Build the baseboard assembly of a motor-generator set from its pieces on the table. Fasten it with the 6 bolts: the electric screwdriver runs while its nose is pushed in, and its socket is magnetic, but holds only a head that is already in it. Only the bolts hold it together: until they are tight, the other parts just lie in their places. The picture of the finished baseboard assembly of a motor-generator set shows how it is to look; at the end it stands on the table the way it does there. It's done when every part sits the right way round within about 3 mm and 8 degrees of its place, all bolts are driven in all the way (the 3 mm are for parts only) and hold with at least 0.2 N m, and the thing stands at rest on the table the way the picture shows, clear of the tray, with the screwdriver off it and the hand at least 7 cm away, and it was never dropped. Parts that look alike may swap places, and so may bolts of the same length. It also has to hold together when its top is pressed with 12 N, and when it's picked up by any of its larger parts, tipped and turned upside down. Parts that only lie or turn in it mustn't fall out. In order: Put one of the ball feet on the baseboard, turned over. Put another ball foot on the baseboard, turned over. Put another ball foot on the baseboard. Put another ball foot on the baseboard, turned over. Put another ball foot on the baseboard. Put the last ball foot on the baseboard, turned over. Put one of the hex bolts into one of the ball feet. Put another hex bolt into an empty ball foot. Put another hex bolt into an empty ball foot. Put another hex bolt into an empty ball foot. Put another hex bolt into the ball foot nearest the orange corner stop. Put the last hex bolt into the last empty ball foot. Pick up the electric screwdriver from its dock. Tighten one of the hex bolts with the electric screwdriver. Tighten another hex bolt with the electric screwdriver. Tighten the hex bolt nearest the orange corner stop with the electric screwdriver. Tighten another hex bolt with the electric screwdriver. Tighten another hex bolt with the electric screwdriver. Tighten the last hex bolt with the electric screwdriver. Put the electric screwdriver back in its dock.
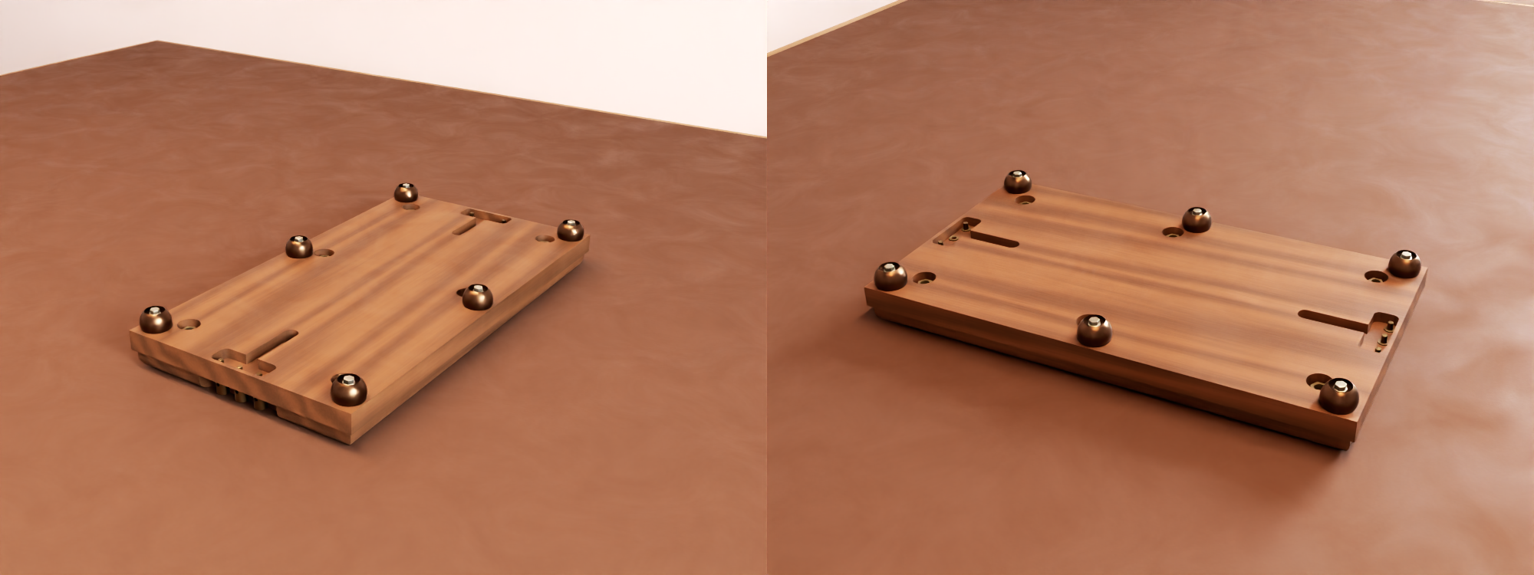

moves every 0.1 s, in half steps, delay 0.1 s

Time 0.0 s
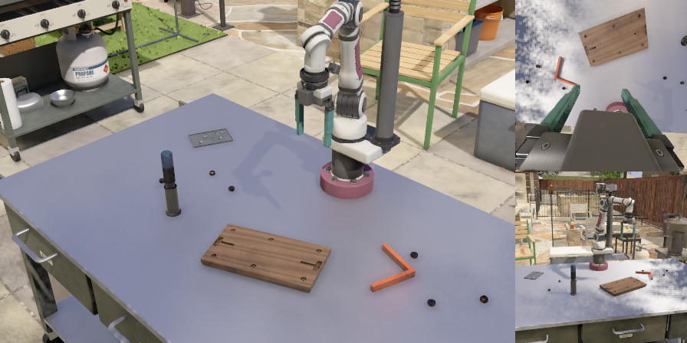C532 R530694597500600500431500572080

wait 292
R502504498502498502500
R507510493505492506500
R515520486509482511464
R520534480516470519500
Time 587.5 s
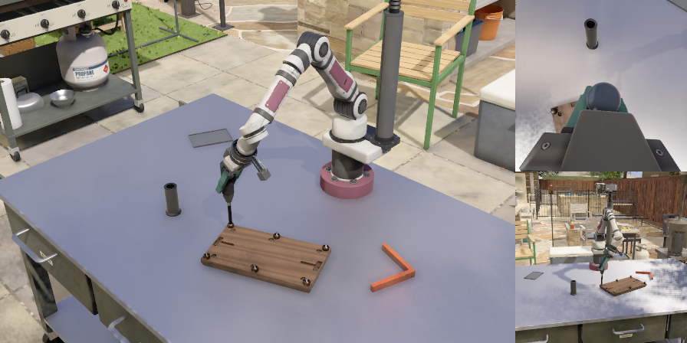C532 R470742619465587535570500571034

R498492498
R500492498
R502494500
R502494502
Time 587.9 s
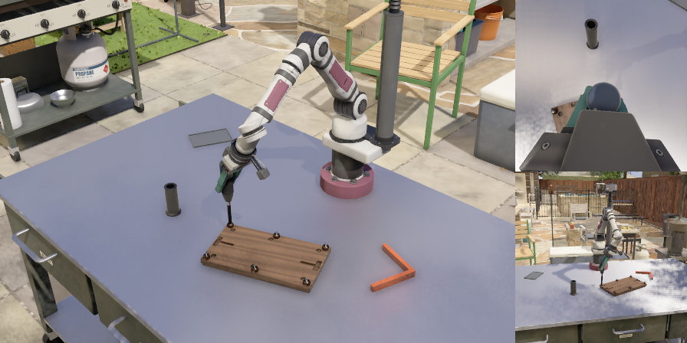C532 R470742619465587535570500571034

R502494502
R500496502
R498496500
R498496498
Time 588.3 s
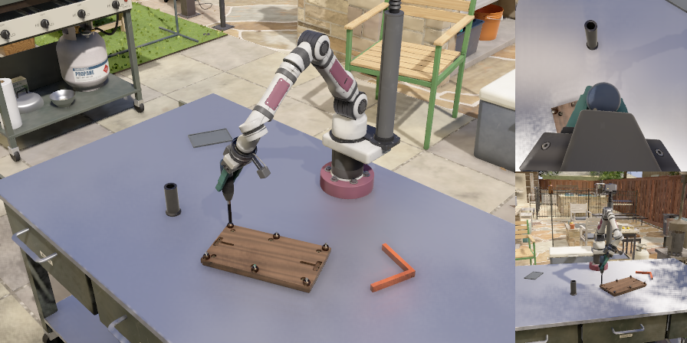C532 R470741620465587535570500571034

R500494498
hold
hold
hold
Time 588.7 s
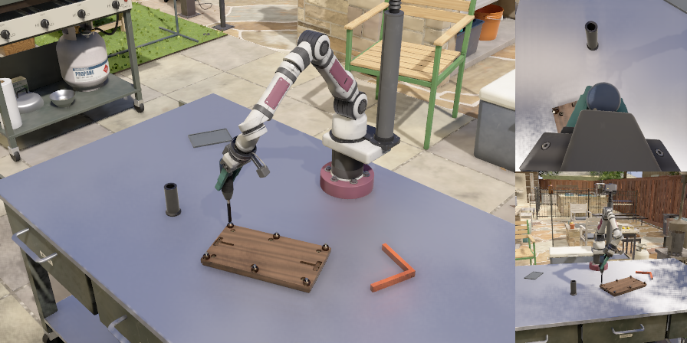C532 R470740619465587535570500571034

hold
hold
hold
hold
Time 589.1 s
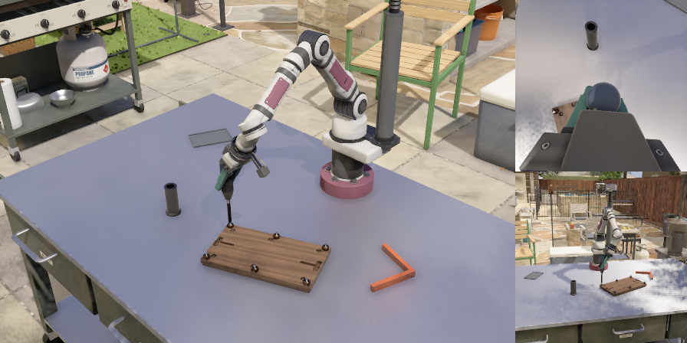C532 R470740619465587535570500571034

hold
hold
hold
hold
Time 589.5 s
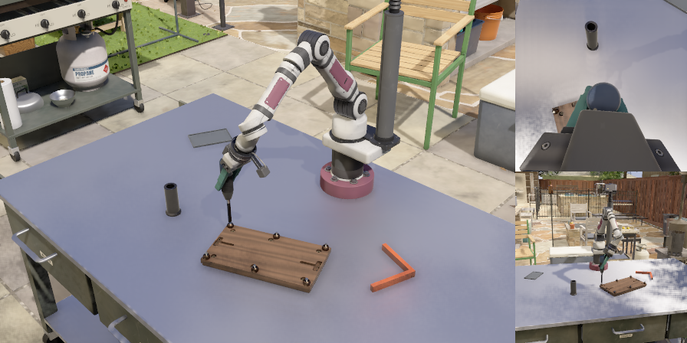C532 R470740619465587535570500571034

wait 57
R502494498
R502488498
R510480495
R523474490
R540476482500502500500
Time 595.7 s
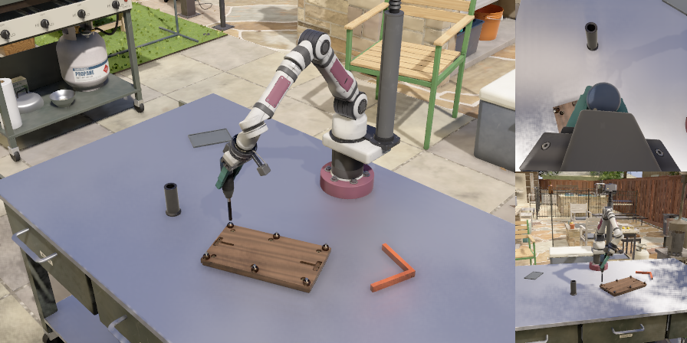C532 R472737618465587535570500571034

R556482472
R575488467500504498500
R589494463
R587498465500502500500
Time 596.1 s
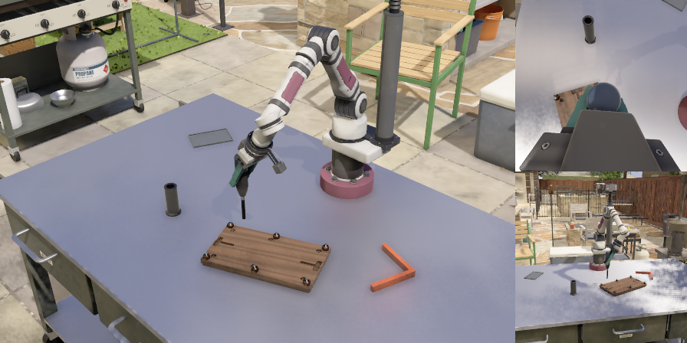C532 R485734612465587535571500570034

R579502468500502500500
R564508476
R547512483500502498500
R529512491
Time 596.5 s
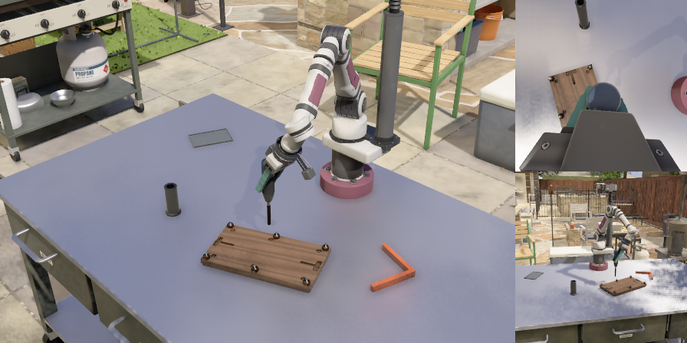C532 R501735606465587536572500570034

R514510497500502500500
hold
hold
hold
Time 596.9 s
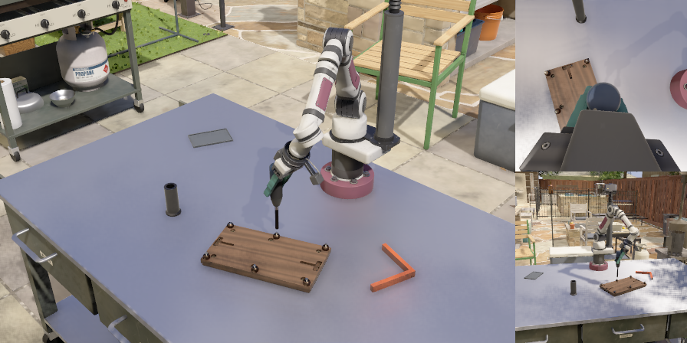C532 R504737605465587536573500569034

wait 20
R500500500
R500504500
R498508500
R498510500500502500500
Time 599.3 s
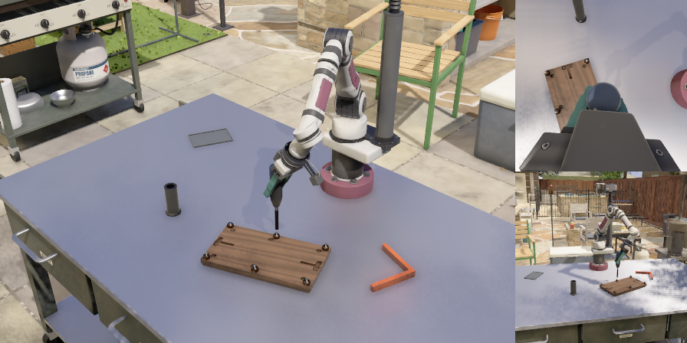C532 R503738605465587536573500569034

R498510500
R498508500
R500506502
R500504502
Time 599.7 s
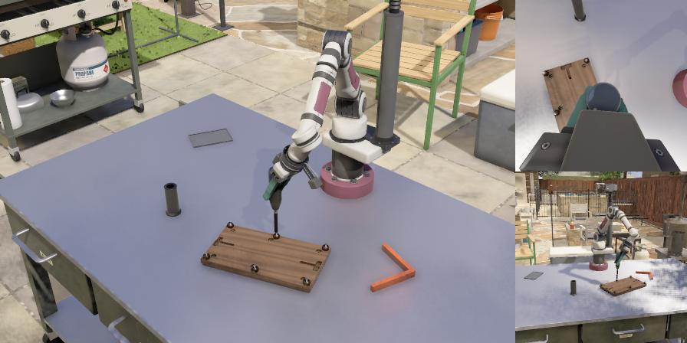C532 R503740605466587536573500568034

hold
R500498500
hold
hold
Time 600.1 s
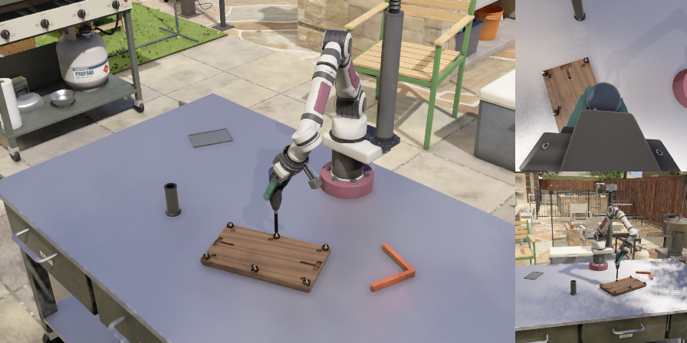C532 R503740606466587536573500568034

hold
hold
hold
hold
hold
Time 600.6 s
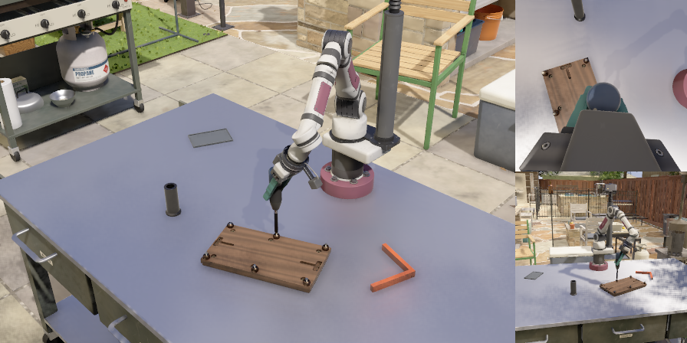C532 R503740606466587536573500568034

hold
hold
hold
hold
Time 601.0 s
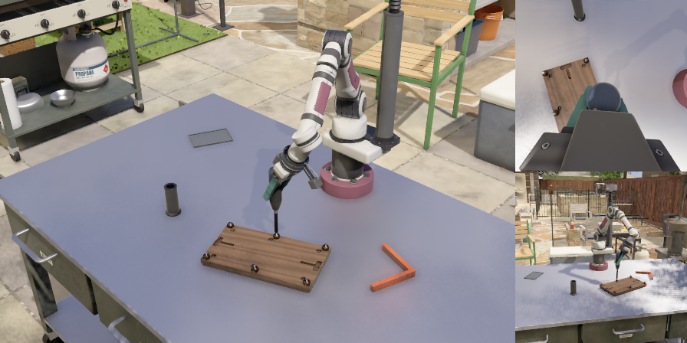C532 R503740606466587536573500568034

hold
hold
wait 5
R500500500
hold
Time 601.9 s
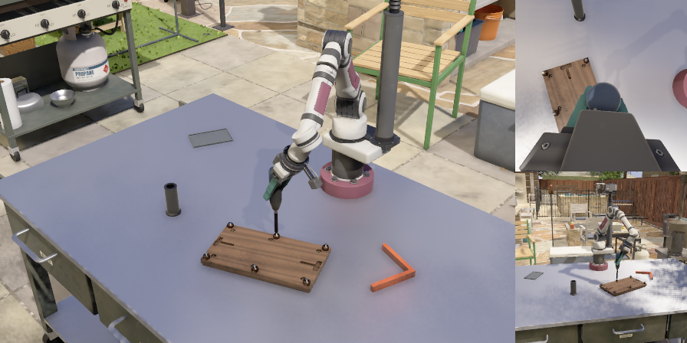C532 R503740605466587536573500568034

R502500500
hold
R502502500
R502504502
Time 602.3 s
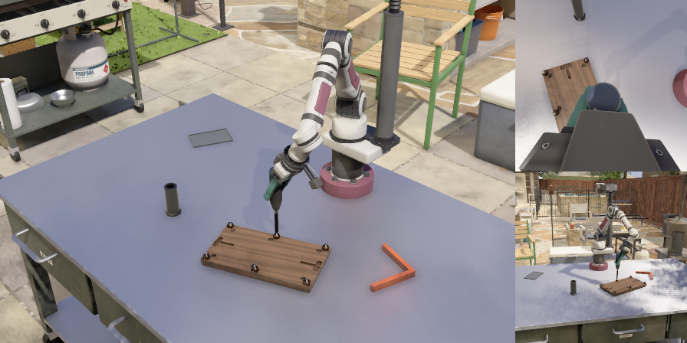C532 R503740605466587536573500568034

R500504502
R500506500
hold
hold
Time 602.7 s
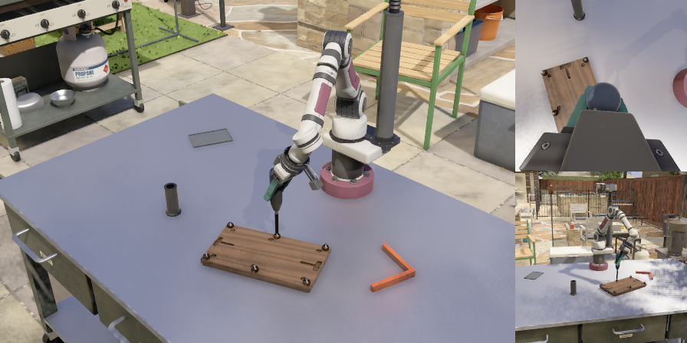C532 R504740606466586537573500568034

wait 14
R500504500
R500506500
hold
hold
R500506500
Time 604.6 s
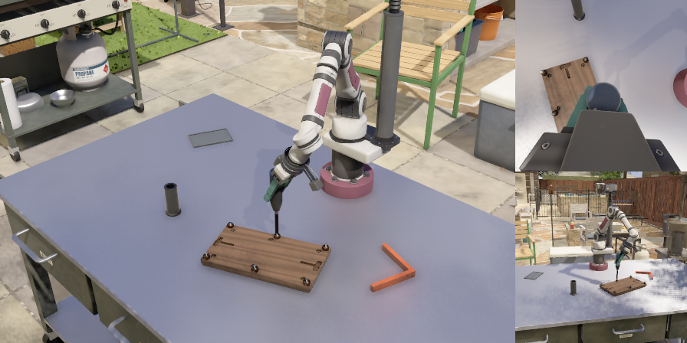C532 R504741606466586537573500568034

hold
hold
hold
R500506500
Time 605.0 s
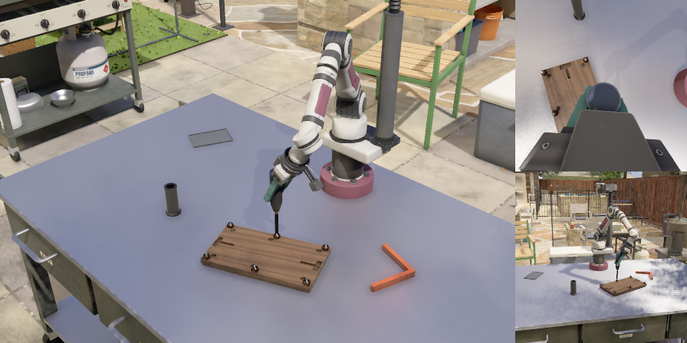C532 R504741606466586537573500568034

hold
hold
R502506500
hold
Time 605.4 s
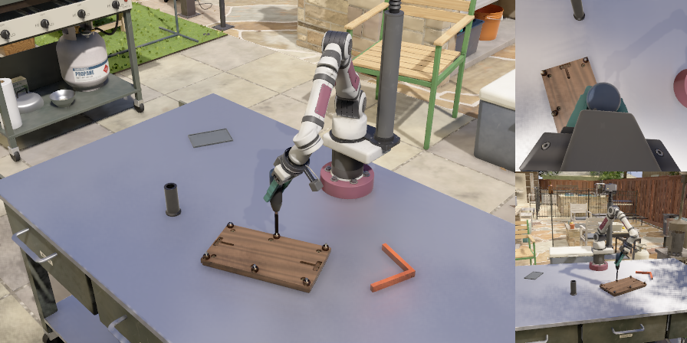C532 R504741606466586537573500568034

hold
R498506500
hold
hold
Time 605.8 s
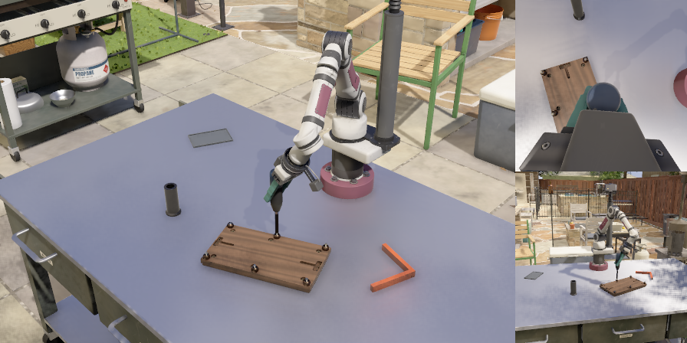C532 R504741605466586537573500568034

R500506500
hold
R500508500
hold
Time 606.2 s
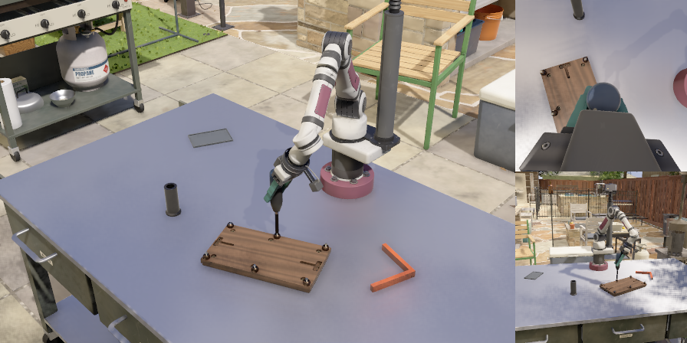C532 R504741605466587537573500568034

hold
R500506500
hold
hold
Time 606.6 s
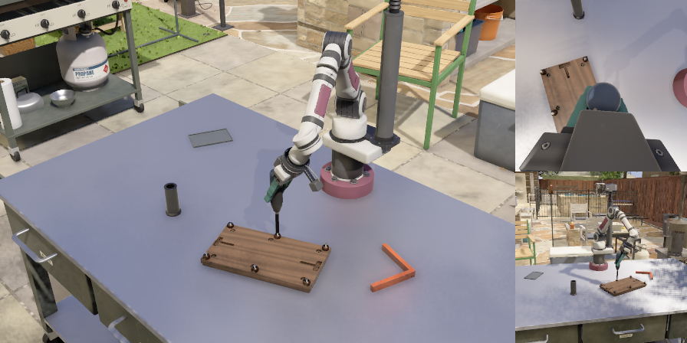C532 R504741605466587536573500568034

hold
hold
R500508502
hold
